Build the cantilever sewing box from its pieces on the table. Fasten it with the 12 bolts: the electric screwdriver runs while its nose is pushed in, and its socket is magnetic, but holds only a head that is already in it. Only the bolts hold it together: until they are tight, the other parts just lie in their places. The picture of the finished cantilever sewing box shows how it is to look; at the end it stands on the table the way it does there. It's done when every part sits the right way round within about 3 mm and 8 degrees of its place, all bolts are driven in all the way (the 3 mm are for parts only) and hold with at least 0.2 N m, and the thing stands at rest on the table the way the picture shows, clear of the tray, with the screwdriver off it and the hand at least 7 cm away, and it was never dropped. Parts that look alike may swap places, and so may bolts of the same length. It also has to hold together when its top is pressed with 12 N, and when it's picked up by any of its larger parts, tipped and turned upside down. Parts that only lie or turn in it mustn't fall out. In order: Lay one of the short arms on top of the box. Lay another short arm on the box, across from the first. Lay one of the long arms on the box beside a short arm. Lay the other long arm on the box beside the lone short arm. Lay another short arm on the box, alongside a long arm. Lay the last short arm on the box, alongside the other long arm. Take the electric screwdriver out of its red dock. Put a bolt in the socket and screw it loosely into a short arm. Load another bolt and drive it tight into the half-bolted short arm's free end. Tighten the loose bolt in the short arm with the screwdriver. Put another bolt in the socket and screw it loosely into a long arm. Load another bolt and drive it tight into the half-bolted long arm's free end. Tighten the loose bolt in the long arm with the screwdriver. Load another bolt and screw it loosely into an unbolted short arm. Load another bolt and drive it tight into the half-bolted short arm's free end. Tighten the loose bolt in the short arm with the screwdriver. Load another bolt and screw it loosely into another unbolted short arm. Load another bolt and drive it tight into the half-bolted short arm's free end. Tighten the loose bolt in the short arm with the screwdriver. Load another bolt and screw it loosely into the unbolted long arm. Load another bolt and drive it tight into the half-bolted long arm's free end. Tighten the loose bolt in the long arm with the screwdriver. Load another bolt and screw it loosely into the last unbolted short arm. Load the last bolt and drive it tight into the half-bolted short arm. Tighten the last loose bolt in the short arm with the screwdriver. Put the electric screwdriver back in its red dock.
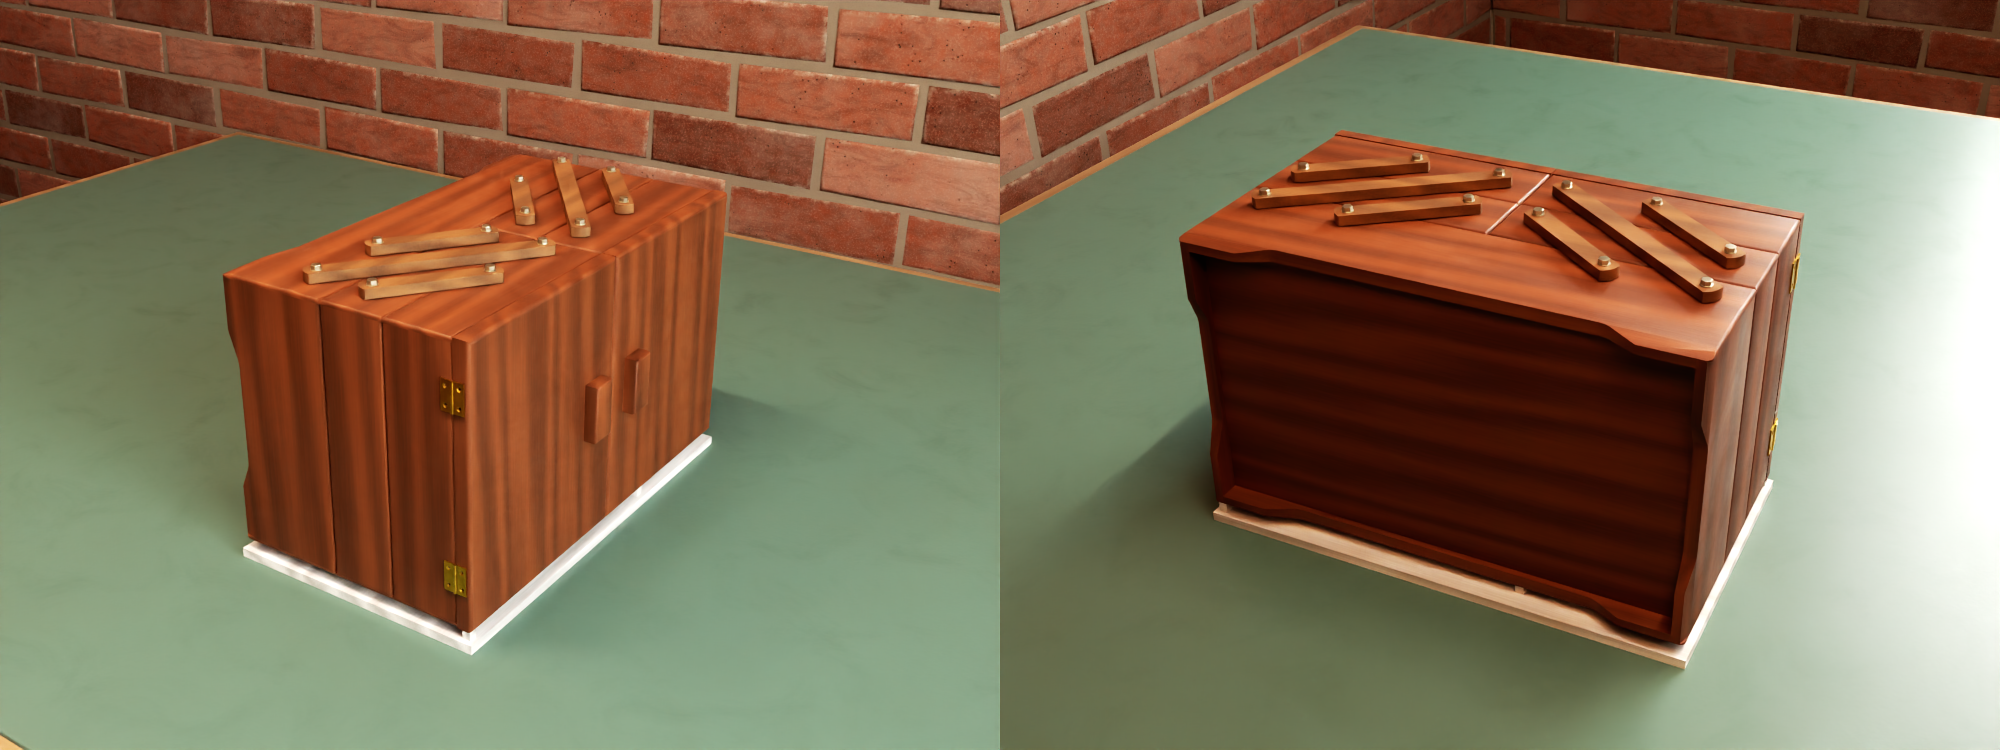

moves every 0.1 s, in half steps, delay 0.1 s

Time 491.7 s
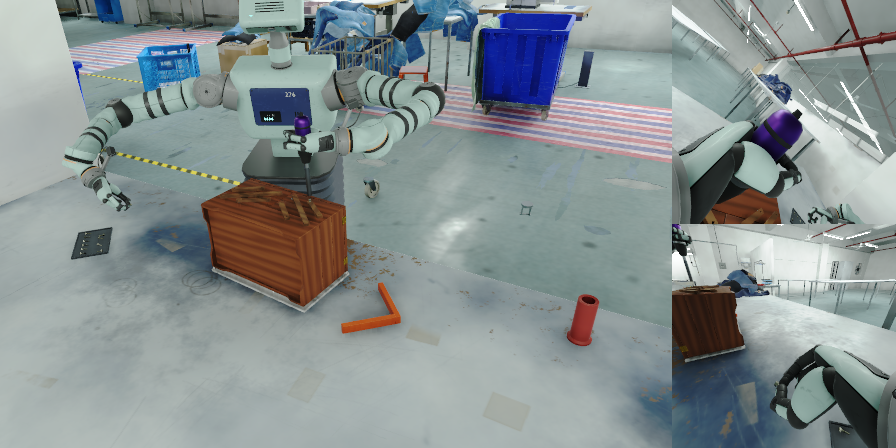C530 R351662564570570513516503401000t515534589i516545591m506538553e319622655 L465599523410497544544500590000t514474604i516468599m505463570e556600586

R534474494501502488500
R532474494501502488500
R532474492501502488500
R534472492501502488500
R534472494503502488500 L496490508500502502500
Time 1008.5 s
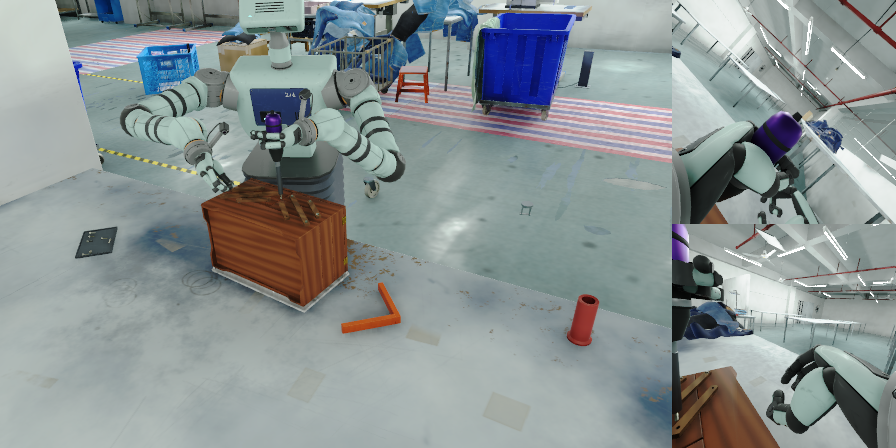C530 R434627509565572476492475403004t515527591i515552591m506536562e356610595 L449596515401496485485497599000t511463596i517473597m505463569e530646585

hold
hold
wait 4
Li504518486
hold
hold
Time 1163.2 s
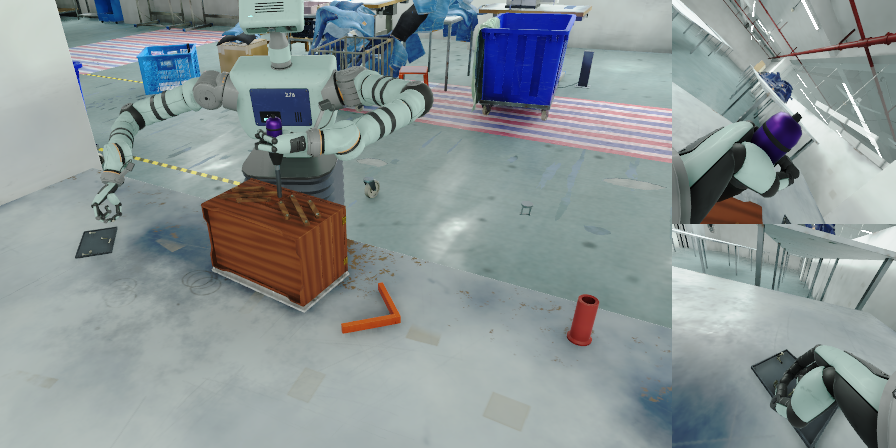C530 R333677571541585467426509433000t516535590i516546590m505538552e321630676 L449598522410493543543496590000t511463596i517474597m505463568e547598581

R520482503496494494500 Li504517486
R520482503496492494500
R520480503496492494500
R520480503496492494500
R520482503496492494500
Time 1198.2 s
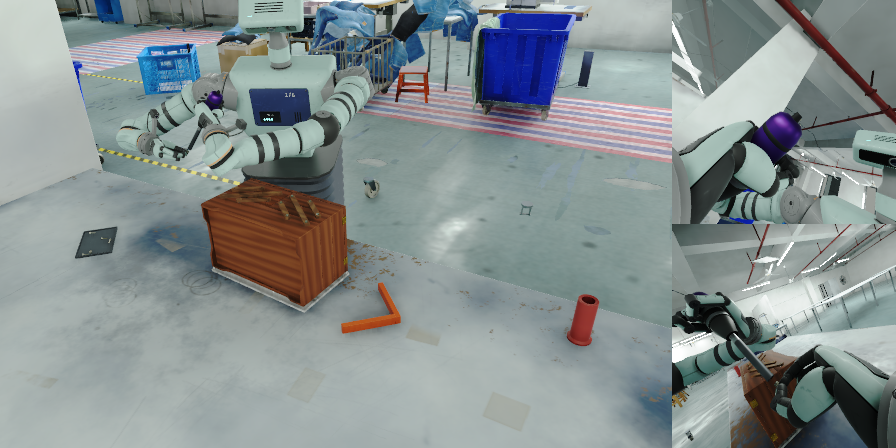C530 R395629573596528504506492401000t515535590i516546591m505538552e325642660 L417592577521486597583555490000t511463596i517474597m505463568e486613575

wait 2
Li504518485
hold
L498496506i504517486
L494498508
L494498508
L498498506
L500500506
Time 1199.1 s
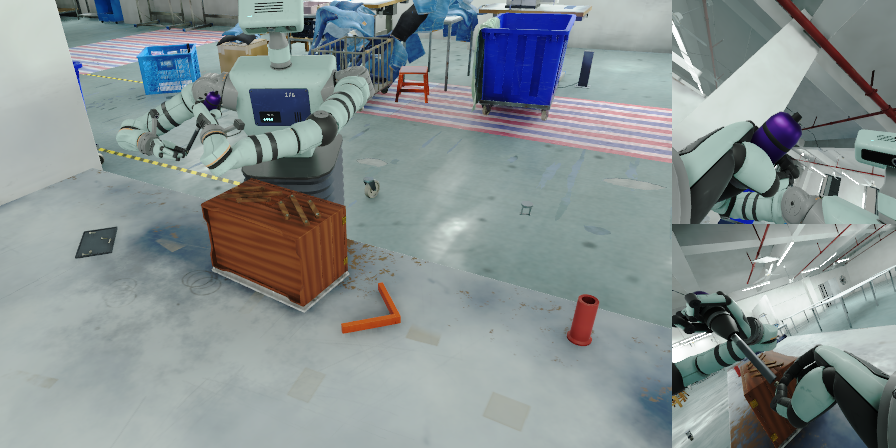C530 R395629573596528504506492401000t515535590i516546591m505538552e325642660 L416592577521486597583555490000t511463596i517474597m505463568e484613575

L502502506
Li503517487
Rt502511492
L502496506
L501496510i504519484
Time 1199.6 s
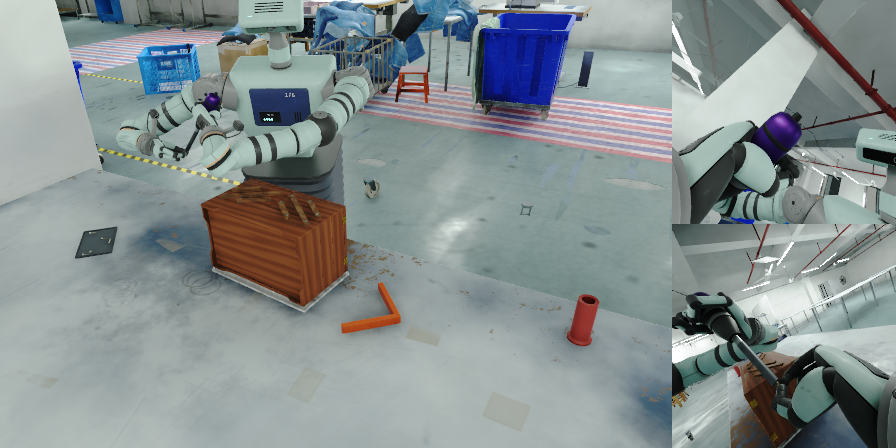C530 R395629573596528504506492401000t515535590i516546591m505538552e325642660 L415593578521487597583555490000t511463596i517473598m505463568e484614575

L501494512
L501494512
L503494510i504518485
hold
Li504517486
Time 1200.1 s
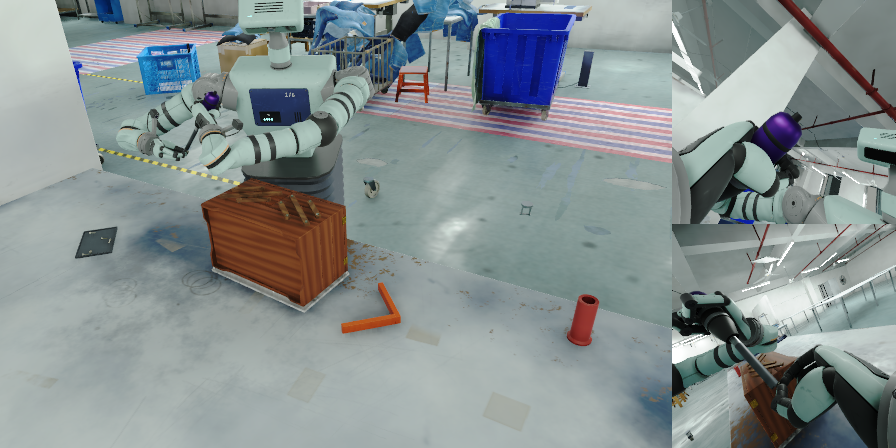C530 R395629573596527504506492401000t515535590i516546591m505538552e325642660 L415593579521486597583555490000t511463596i517474597m505463568e484614575

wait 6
Li503517487
hold
hold
L504494504i504519484
L506492504
L508488502
L510486499i504518485
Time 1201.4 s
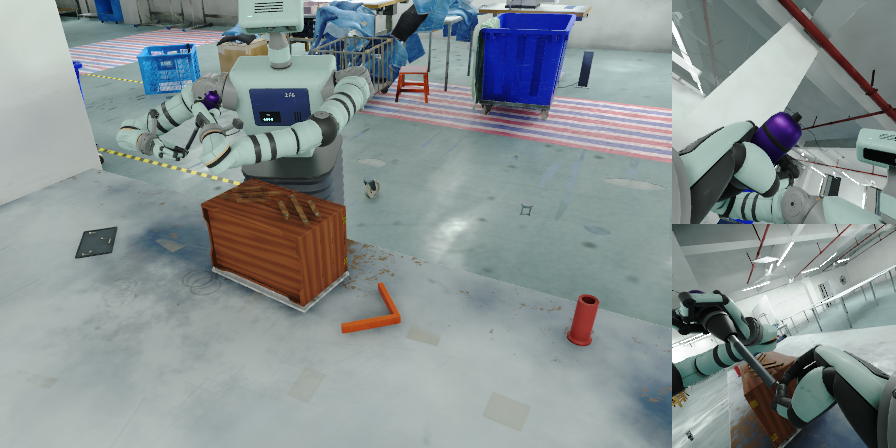C530 R395629573596528504506492401000t515535590i516546591m505538552e325642660 L415592579521486597583555490000t511463596i517474597m505463568e485613575

L512486499
L512484499i504517486
L510484501
L510488501
L508492502
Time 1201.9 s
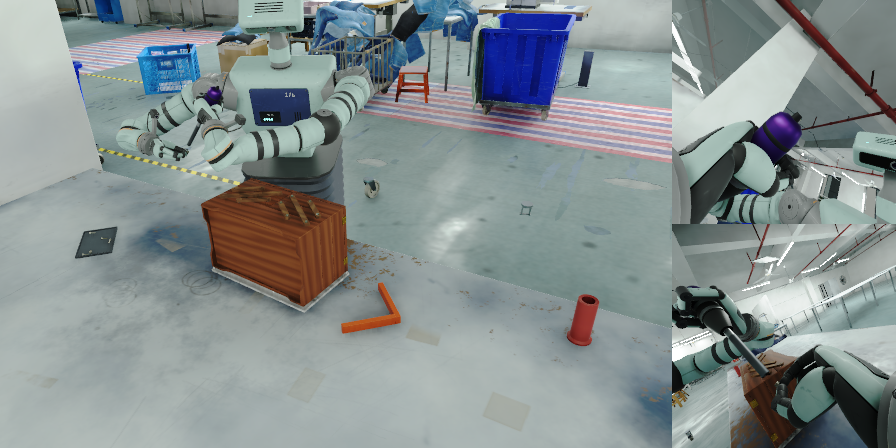C530 R395629573596528504506492401000t515535590i516546591m505538552e325642660 L417589578521486597583555490000t511463596i517474597m505463568e487612574

hold
hold
L504494506i503517487
hold
hold
Li504519484
hold
hold
Li504518485
hold
Li504517486
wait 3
Rt503511492
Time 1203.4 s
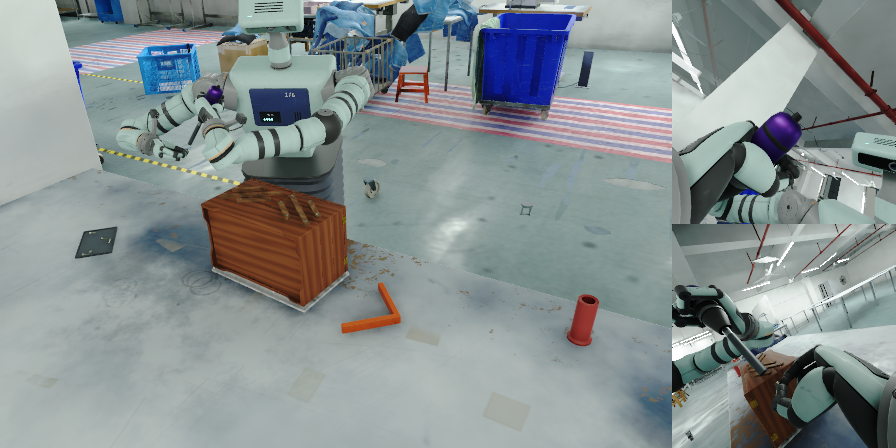C530 R395629573596528504506492401000t515535590i516546591m505538552e325642660 L418589578521486597583555490000t511463596i517474597m505463568e487612574

hold
Li503517487
hold
hold
Li504519484
hold
hold
Li504518485
hold
Li504517486
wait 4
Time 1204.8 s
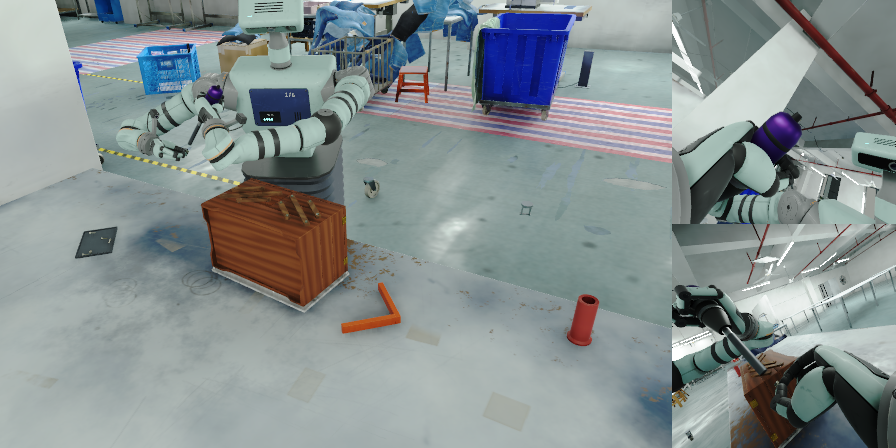C530 R395629573596528504506492401000t515535590i516546591m505538552e325642660 L418589578521486597583555490000t511463596i517474597m505463568e487612574

hold
Li503517487
hold
hold
Li504519484
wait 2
Li504518485
L502498502
L502502502i504517486
L502506502
L502510498
L502510498
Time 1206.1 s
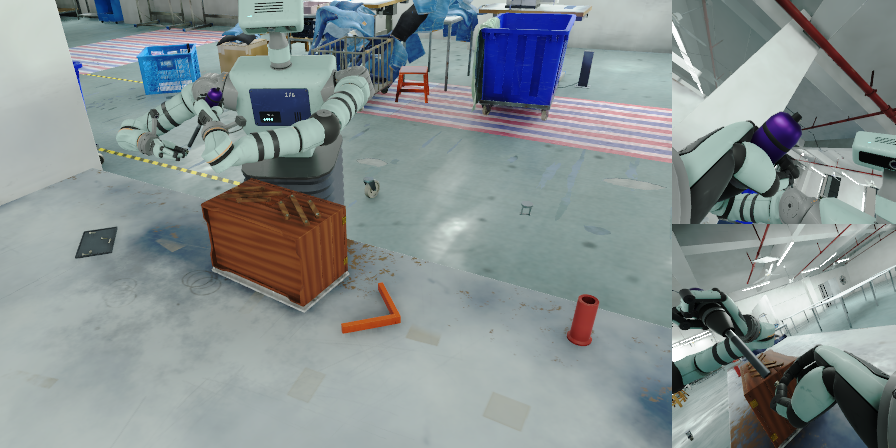C530 R395629573596528504506492401000t515535590i516546591m505538552e325642660 L417591577521486597583555490000t511463596i517474597m505463568e485613575

L502506502
L502500504
Li503517487
hold
hold
Li504519484
hold
hold
Li504518485
hold
Li504517486
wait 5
Li503517487
hold
hold
Li504519484
hold
hold
Li504518485
L502496506
L500498508i504517486
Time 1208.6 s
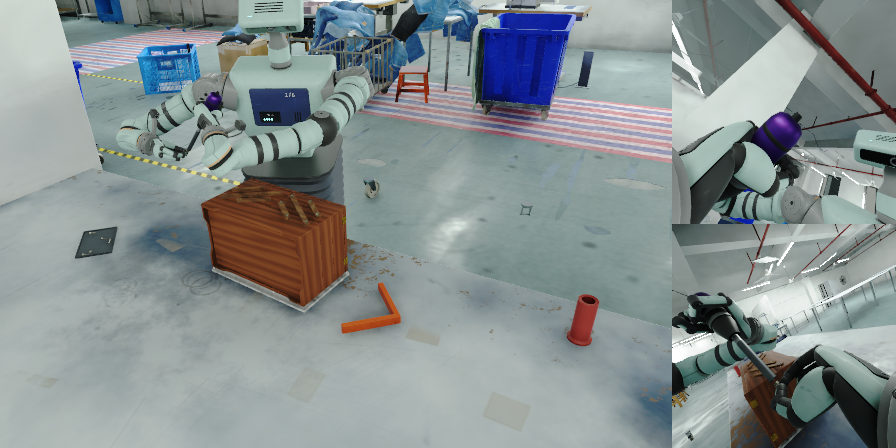C530 R395629573596528504506492401000t515535590i516546591m505538552e325642660 L417592577521486597583555490000t511463596i517474597m505463568e484614575

L500500506
L500500504
L500500504
L502502504
L502500504
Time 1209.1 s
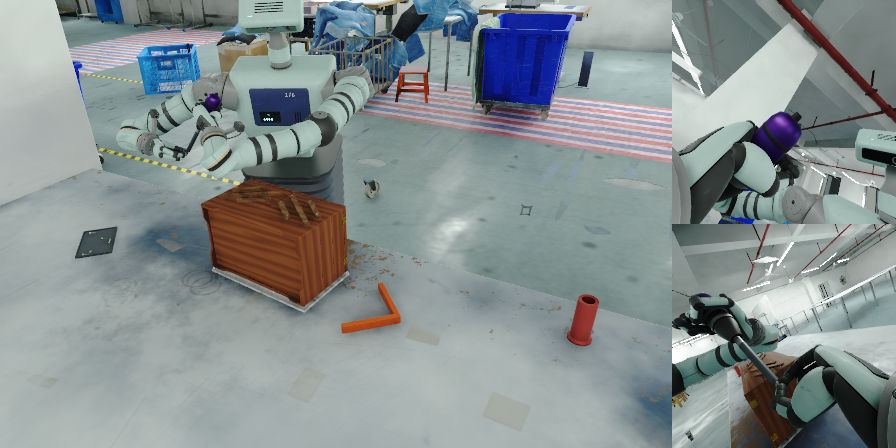C530 R395629573596528504506492401000t515535590i516546591m505538552e325642660 L416593577521486597583555490000t511463596i517474597m505463568e483614576

Li503517487
L500496508
L501496512
L501494514i504519484
L499494514
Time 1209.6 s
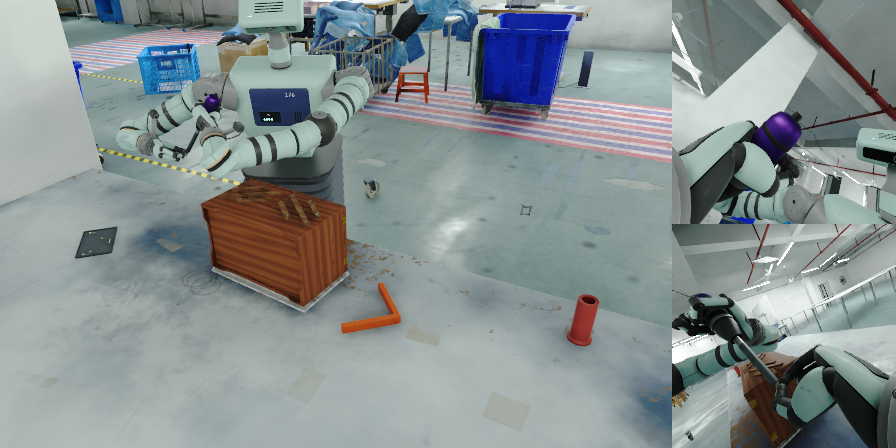C530 R394629573596528504506492401000t515535590i516546591m505538552e325642660 L415593578521487597583555490000t511463596i517473598m505463568e484614575

L501494512
Rt503511493i502491495 Li504518485
hold
Li504517486
hold
hold
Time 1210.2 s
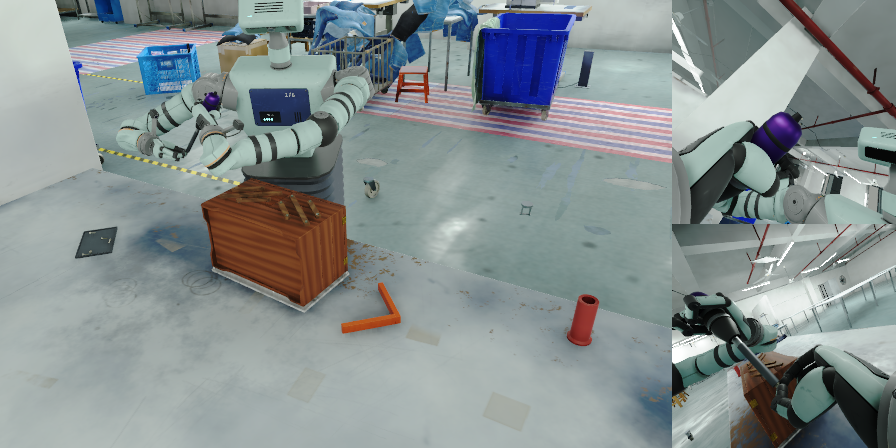C530 R394629573596528504506492401000t515535589i516546591m505538552e325642660 L415593579520487597583555490000t511463596i517473598m505463568e484614575

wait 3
Li503517487
hold
hold
Li504518485
L501496512496500500500i504519484
L495494524486494493500
L490492537477488489500i504518486
L486492541473486487500
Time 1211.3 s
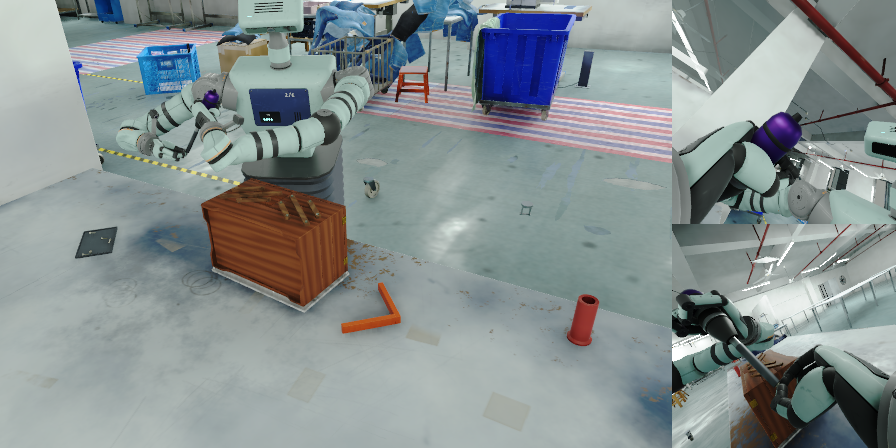C530 R394629573596527504506492401000t515535590i516546591m505538552e325642660 L413593583514496599586549489000t511463596i517474597m505463568e489611574

L488496533475486489500
L495496516488492495500i504519484
L500496506
Li504518485
hold
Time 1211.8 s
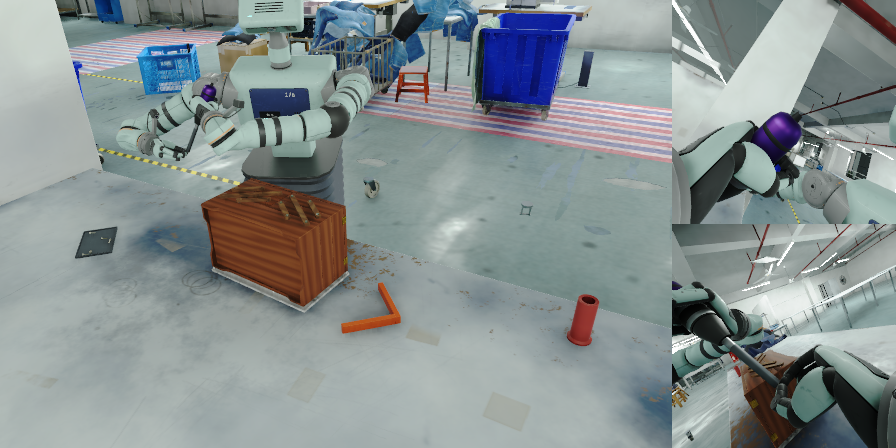C530 R395629573596528504506492401000t515535590i516546591m505538552e325642660 L410593587508506599590543490000t511463596i517474597m505463568e492607572

L502494504502496502500
L496490504512476503500
L488488503522456503500
L488488499526448505500
L490486497528446504500i503517487
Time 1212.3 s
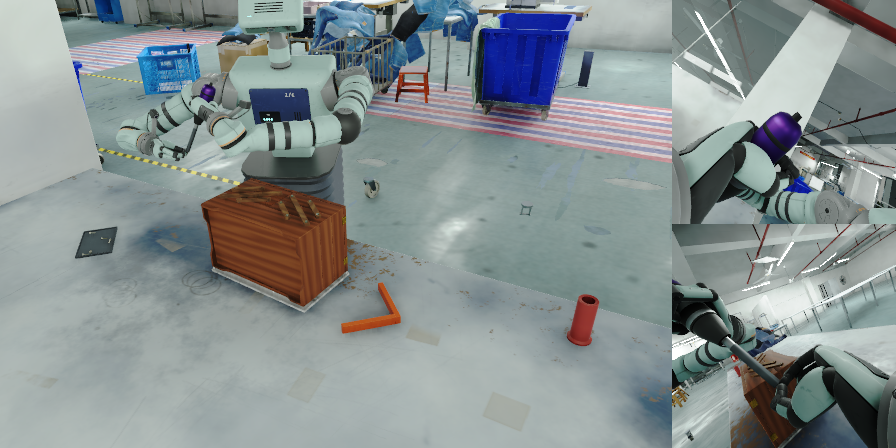C530 R395629573596528504506492401000t515535589i516546591m505538552e325642660 L407592586481492598587544521000t511463596i517474597m505463568e503614571

L488488497528446504500
L488490497524450505500
L496492498516470503500i504519484
L502496500506490502500
L502496502
